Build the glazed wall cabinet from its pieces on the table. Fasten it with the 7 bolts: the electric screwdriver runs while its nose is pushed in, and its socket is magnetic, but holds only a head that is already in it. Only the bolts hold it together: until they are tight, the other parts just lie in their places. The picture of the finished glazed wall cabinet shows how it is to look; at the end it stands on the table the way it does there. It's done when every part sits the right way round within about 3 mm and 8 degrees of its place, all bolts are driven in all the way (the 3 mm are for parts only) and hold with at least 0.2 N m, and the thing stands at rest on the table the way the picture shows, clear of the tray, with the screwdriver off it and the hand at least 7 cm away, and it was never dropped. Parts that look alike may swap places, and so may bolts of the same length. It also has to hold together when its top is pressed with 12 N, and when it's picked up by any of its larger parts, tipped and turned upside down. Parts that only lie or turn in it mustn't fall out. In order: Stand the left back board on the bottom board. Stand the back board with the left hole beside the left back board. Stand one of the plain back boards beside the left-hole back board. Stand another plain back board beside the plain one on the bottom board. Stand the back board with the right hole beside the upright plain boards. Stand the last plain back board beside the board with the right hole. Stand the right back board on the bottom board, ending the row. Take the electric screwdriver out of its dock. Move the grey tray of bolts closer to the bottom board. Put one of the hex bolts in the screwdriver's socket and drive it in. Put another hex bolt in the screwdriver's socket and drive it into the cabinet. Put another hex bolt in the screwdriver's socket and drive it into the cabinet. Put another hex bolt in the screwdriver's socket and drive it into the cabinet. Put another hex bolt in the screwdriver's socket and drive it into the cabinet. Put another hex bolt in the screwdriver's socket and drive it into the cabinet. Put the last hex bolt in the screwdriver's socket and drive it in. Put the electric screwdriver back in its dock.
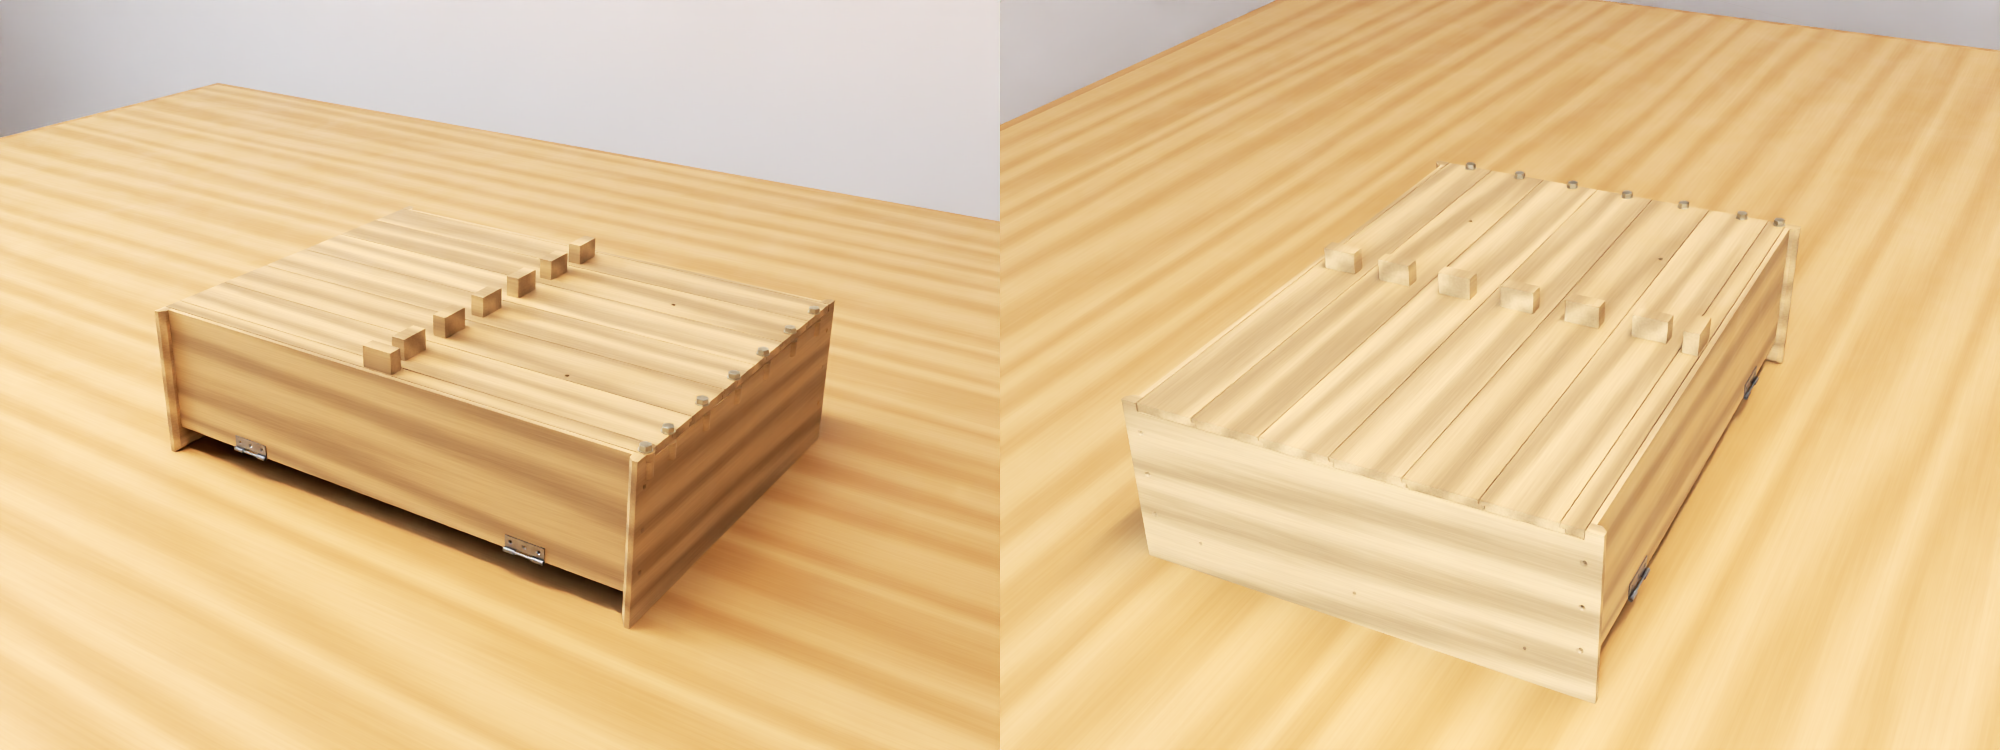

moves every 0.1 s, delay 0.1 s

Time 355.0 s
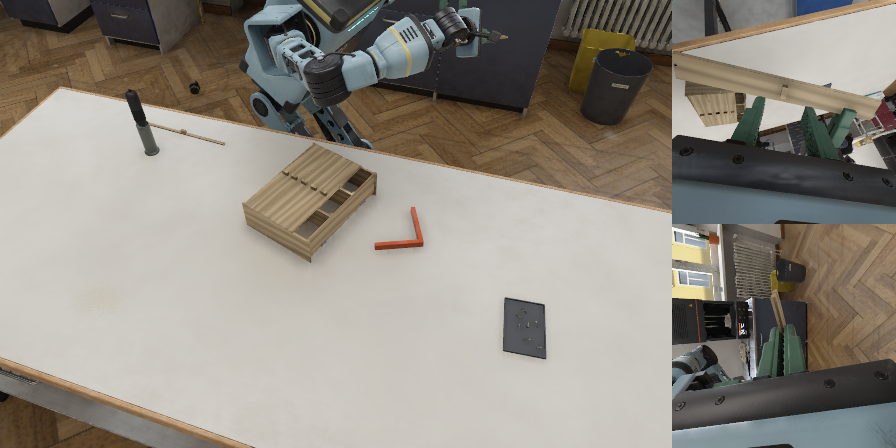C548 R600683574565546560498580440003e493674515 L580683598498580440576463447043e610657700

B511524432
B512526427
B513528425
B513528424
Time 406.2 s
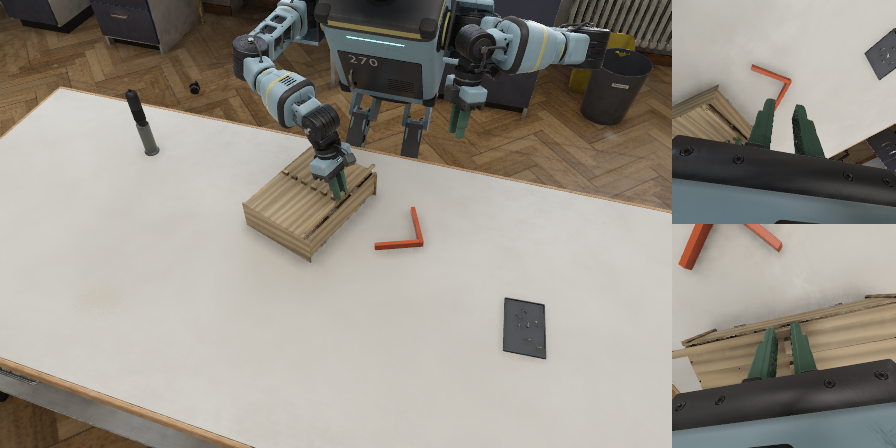C548 R501750495521597485440500420017e443689564 L572708505492597476531479407021e649672540

R498512501
R499509501
R500506501
R500503501
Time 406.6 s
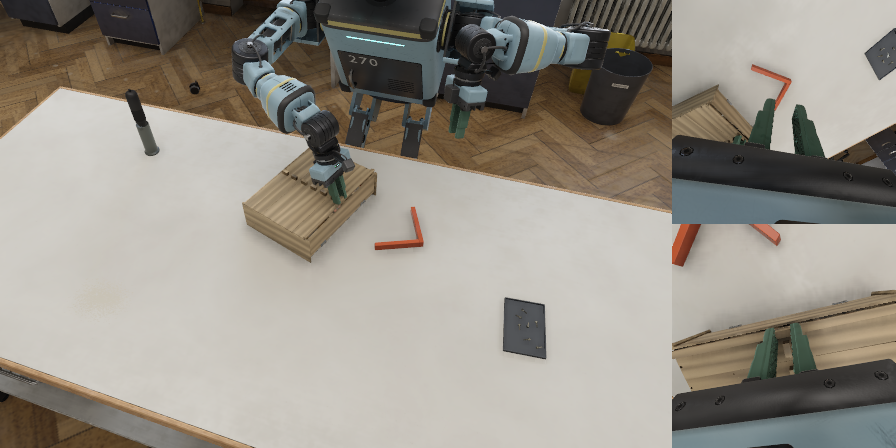C548 R501754495521597484439500420017e442692564 L572708505492597476531479407021e649672540

R499502500
hold
R500501500
R501501499
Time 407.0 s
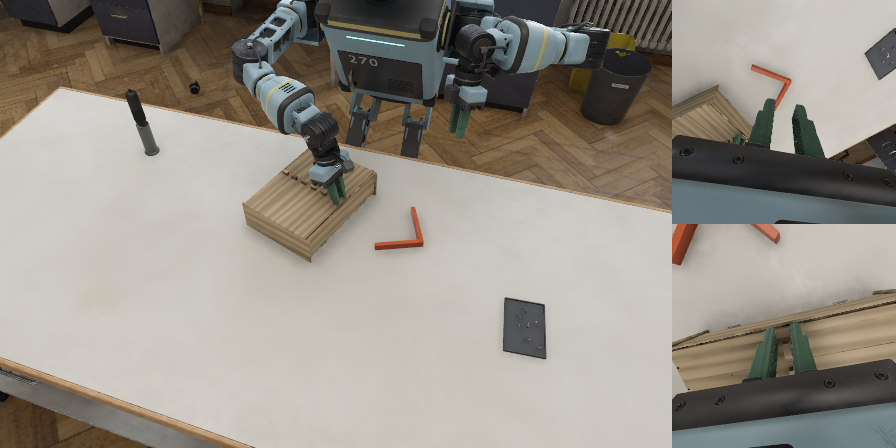C548 R501755495521597484439500420017e442692564 L572708505492597476531479407021e649672540

R501501499
R501501499
R500502500
hold
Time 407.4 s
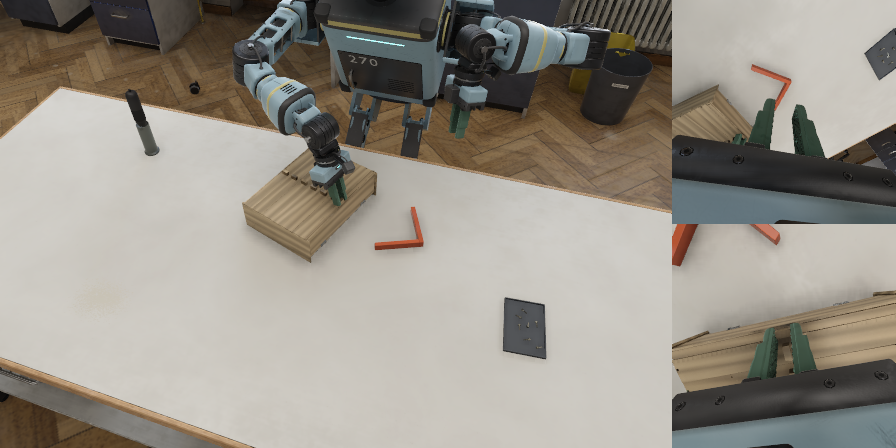C548 R501756495521597484440500420017e442693564 L572708505492597476531479407021e649672540

hold
R500501500
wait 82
R500500500500500500515
hold
hold
hold
hold
hold
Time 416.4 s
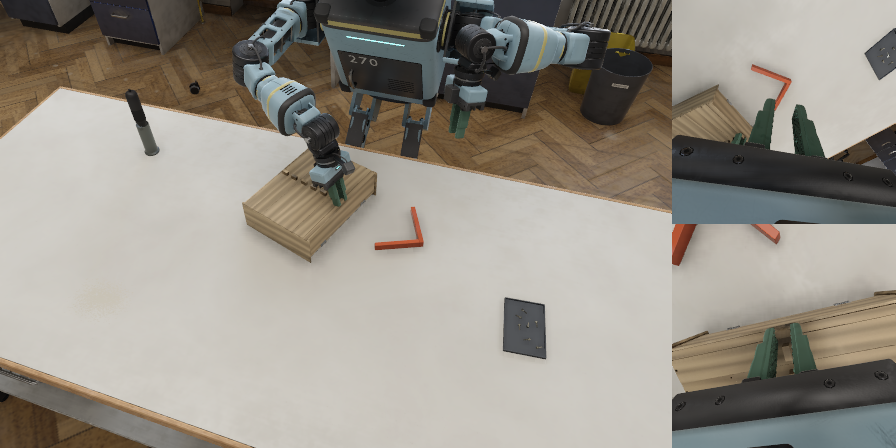C548 R501756495521597484440500420017e442693564 L572708505492597476531479407021e649672540

hold
hold
R500498500
R500491499e501492500
R499482500
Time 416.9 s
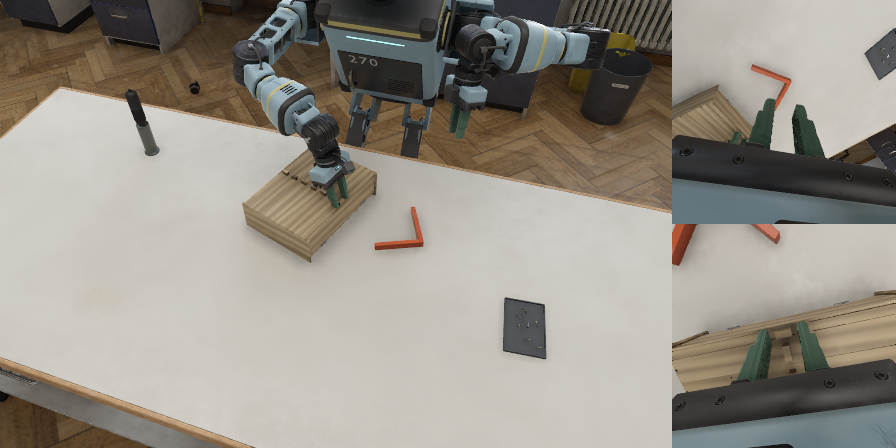C548 R501756495521597484440500420032e442693564 L572708505492597476531479407021e649672540

R494472503500500500506
R487467507501501500510
R477467512501502501500
R467471517502503501508e473480517
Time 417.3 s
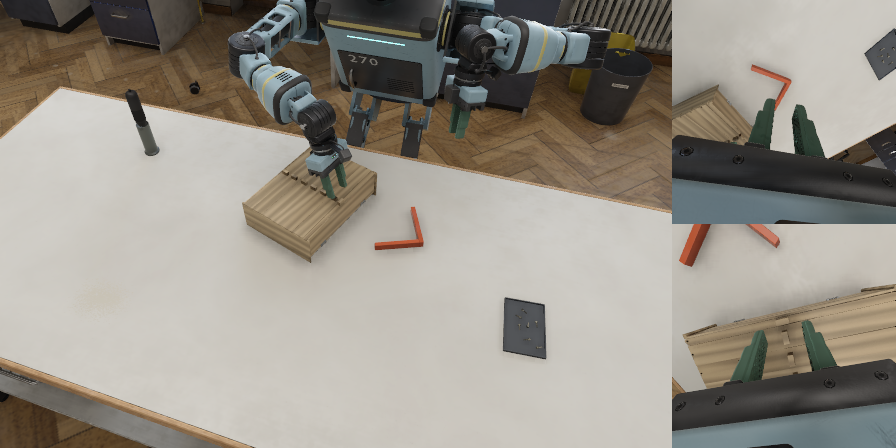C548 R498745497521597484439500421041e439687566 L572708505492597476531479407021e649671540

R462473520502503501500
R460473522502503501508
R460472522502503501500
R460473521503503501506e474486525
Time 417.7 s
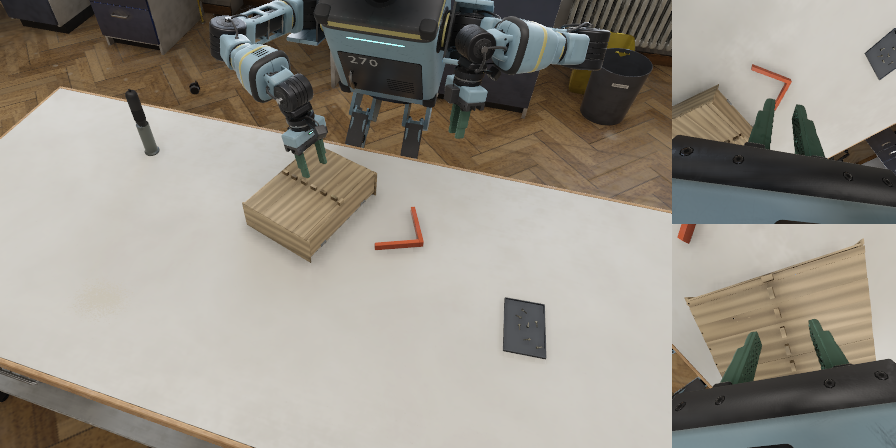C548 R482732505518597486435501424057e426679575 L572708505492597476531479407021e649672540

R460476521503503501500 Le500499500
R459477521502503501505e477489527
R459482523503503502500
R459475522502503502503
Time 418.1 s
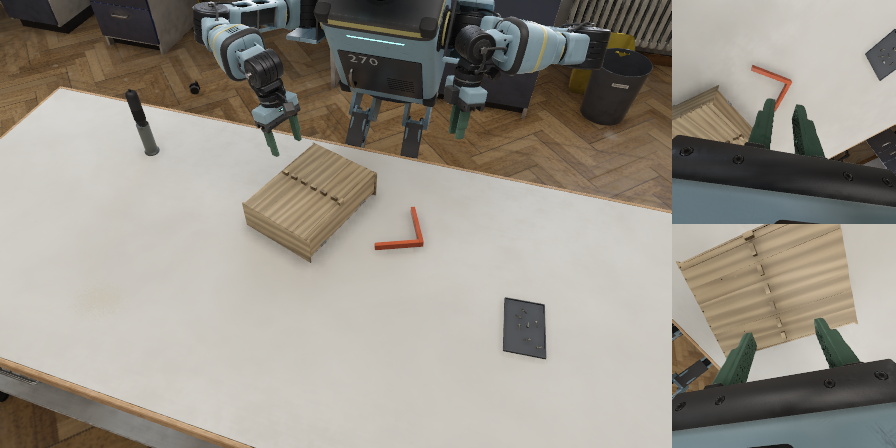C548 R465722515517598488432503427068e415675586 L572709505492597476531480407021e649672540

R458484524502503501500
R456485524502503501500e482496531
R456487524503504502500
R457487524502504502500
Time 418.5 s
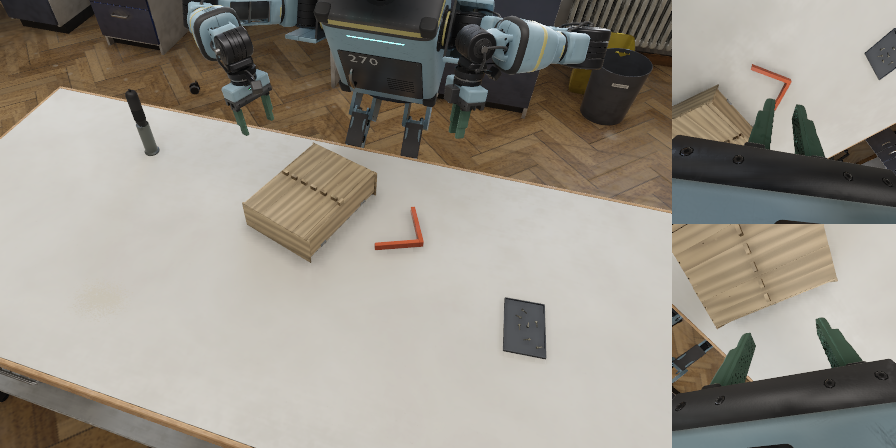C548 R446713525514598489428503430071e406672599 L572708505492597476531479407021e649672540

R457487524502503502500
R456490524502503502505e488500527
R456491523502504501500
R456493524502504501497
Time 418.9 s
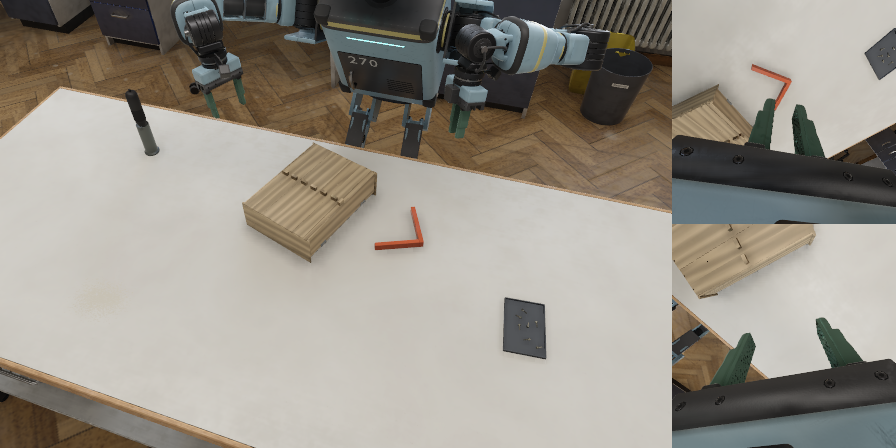C548 R427708535511599492425503434077e400673612 L572708505492597476531479407021e649672540

R456494525502504502500
R455493525502504502500e494501524
R455496525502504502500
R456499525502503502500
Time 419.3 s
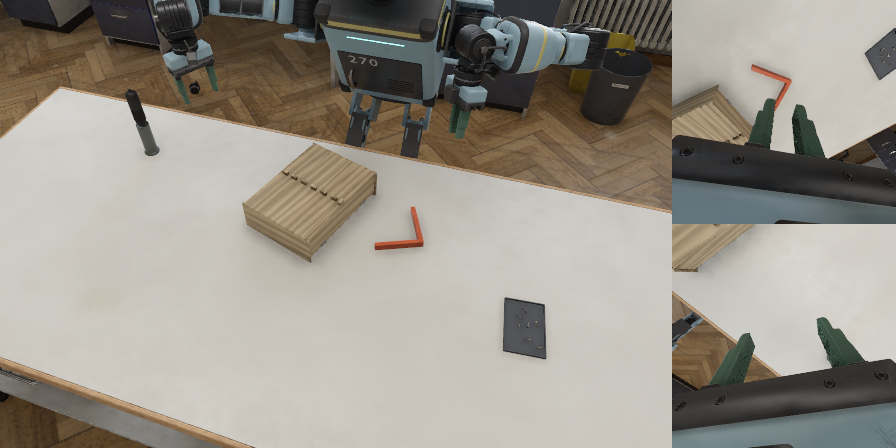C548 R407705546509599494421503439074e396674623 L572708505492597476531479407021e649672540

R455501524502503502500
R453504524502504502500
R452506525502504502500e497504516
R453508525502504502500
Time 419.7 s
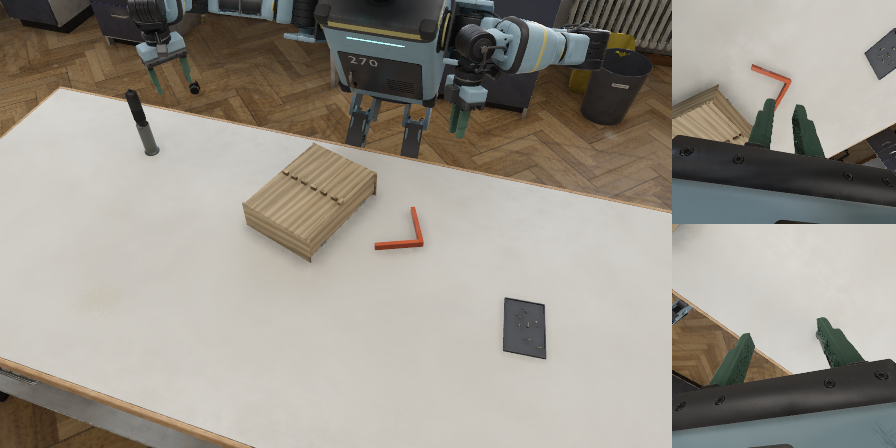C548 R387705557506600496418503443074e394677631 L572708505492597476531479407021e649672540

R455509525501504503500
R456512524501504503500
R457512522502503502500
R460511520502503502500
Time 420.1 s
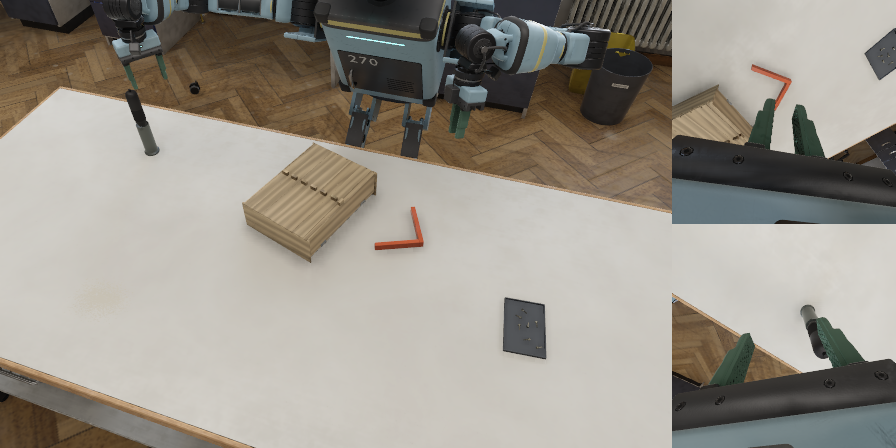C548 R367709568503600498414501449074e393680637 L572708505492597476531479407021e649672540

R467508517501503502500
R474506514
R481505509500501501500
R488504506501501501500
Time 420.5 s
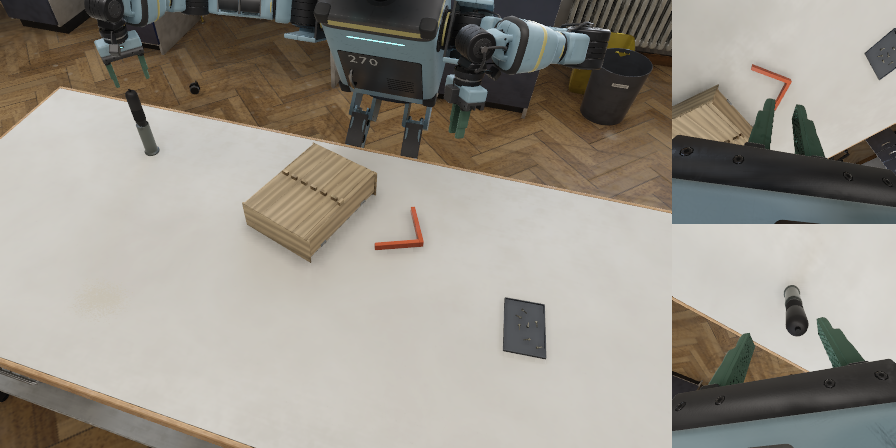C548 R352713576502600499412501452074e393681637 L572708505492597476531479407021e649672540

R493502503501501501500
R496501502
R498501501
hold
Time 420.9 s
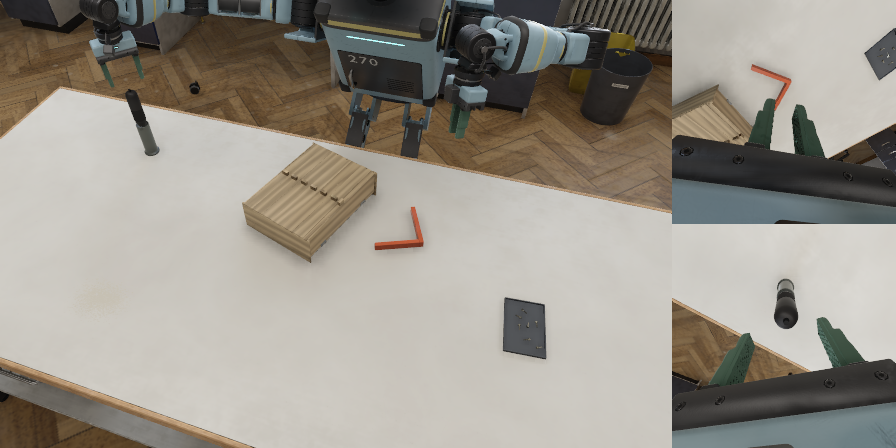C548 R348714578501600500412501453074e393681636 L572708505492597476531479407021e649672540

hold
hold
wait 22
R500501500500500500495
R500505500
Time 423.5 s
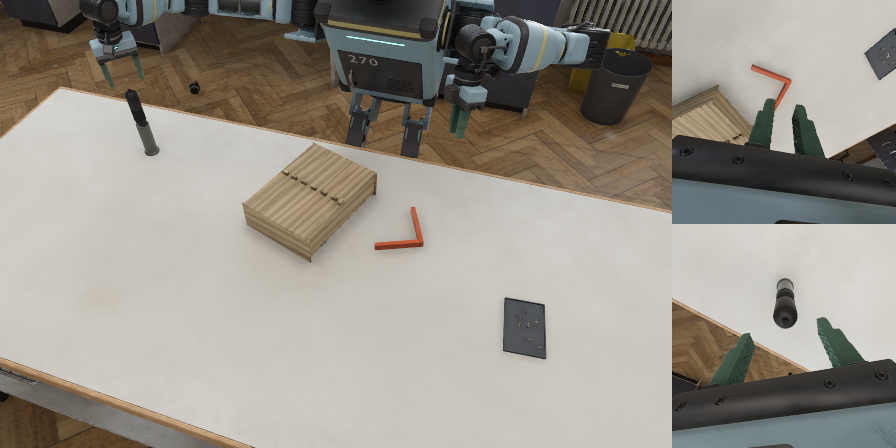C548 R348714578501600500412501453074e393681636 L572708505492597476531479407021e649672540

R500510499500500500491e500500504
R499517499 Le500500500
R499522499500500500497
R500524500e499507505
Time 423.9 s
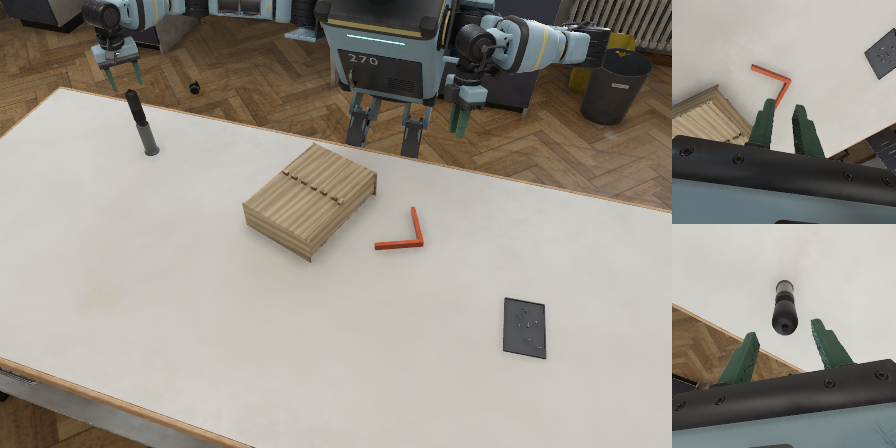C548 R348720578501600500412501453058e393682637 L572709505492597476531479407021e649671540

R500521499499500500497
R500523500
R500522500
R499518499
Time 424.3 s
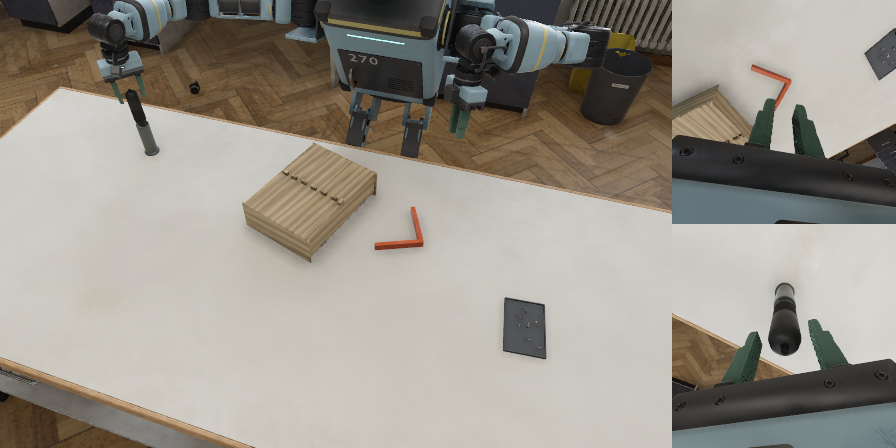C548 R348730578501600500412501453055e392685639 L572708505492597476531479407021e649671540

R499514499500501500497
R500510500500500500507
R500507500
R500504500
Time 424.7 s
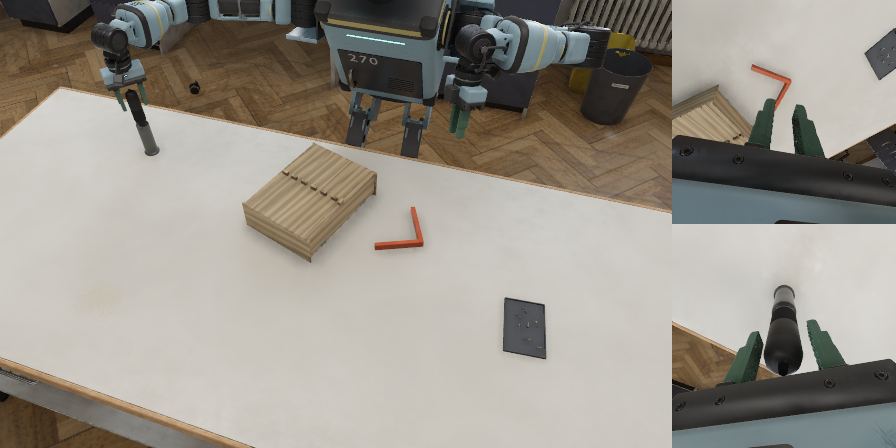C548 R348736577501600500412500453052e392687640 L572708505492597476531479407021e649671540

R501503499
hold
hold
R500500500
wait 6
R500500500500500500460
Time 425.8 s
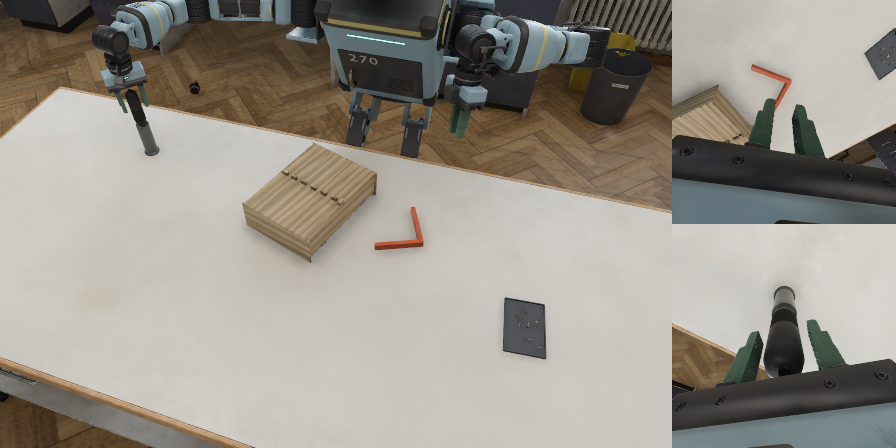C548 R348737577501600500412500453052e392688640 L572708505492597476531479407021e649671540

R500500500500500500460
R500500500500500500460
R500500500500500500464
hold
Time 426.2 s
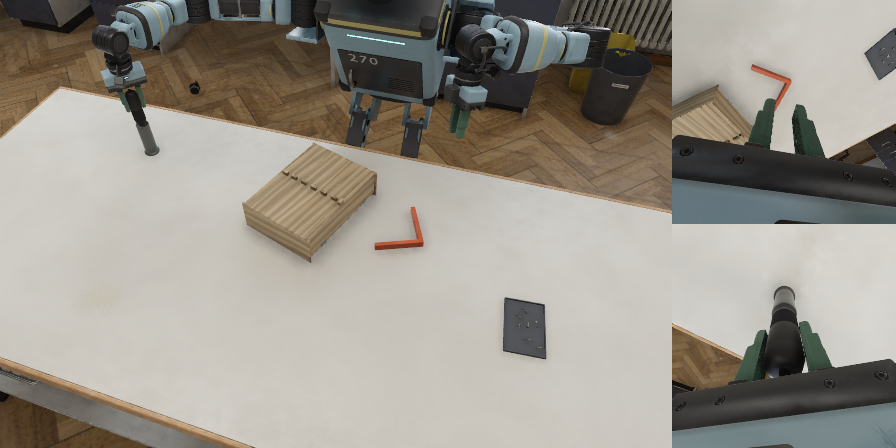C548 R348737577501600500412500453036e392688640 L572708505492597476531479407021e649671540

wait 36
R500496500
R500489500
R501477499
R501466499
R500461500
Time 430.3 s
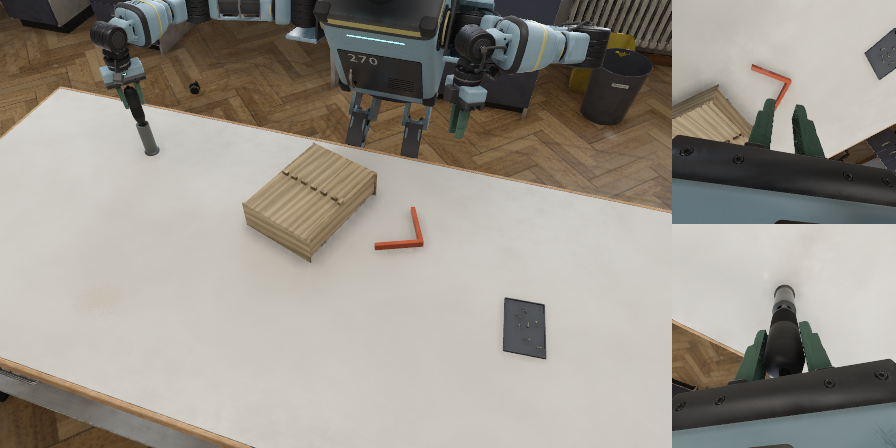C548 R348732577501600500412501453036e392687639 L572708505492597476531479407021e649671540

R500461501
R500462501
R500460501
R506461498499501501500
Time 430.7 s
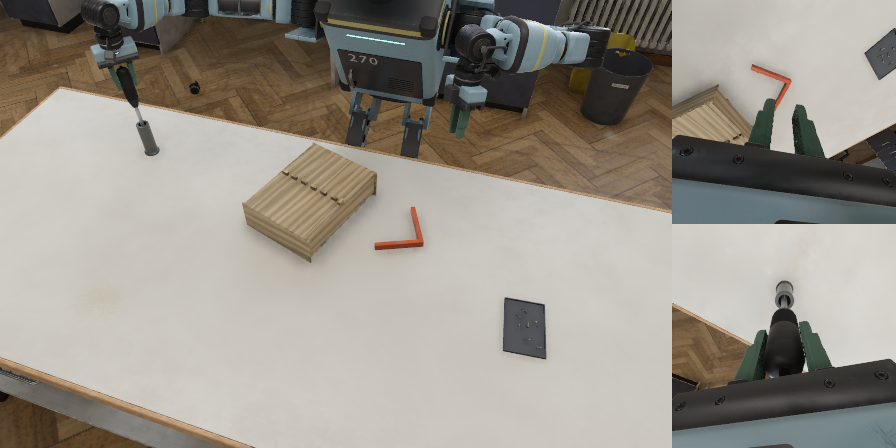C548 R348716577501600500412501453036e393682636 L572708505492597476531479407021e649671540

R519465494497503502500e502488504
R532475490496504502500
R541487488494505501500
R546494486493506501500
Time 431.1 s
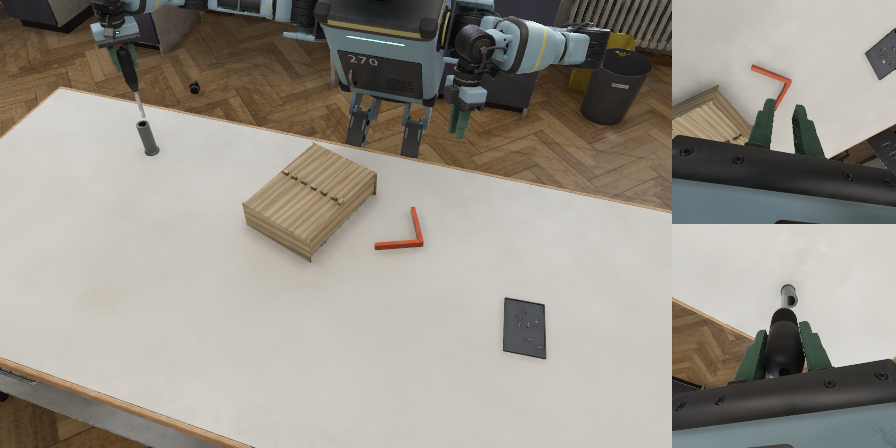C548 R356702575498600496410497456036e394678637 L572708505492597476531479407021e649672540

R547497485493506501500
R547497485493505501500
R548497485492505501500
R548497485492506501500e500499506
